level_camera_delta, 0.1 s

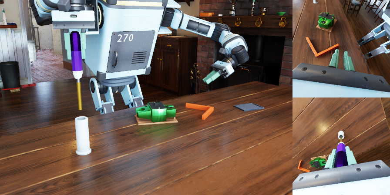R -201 97 785, 0 100 1, -97 0 -22, 28. L 292 284 1286, -79 57 -23, -28 0 96, 16. Base. Camera 405, 0 28 96, 100 0 0

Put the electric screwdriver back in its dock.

R500503500500500500473 L500500500500500500500 B500500500
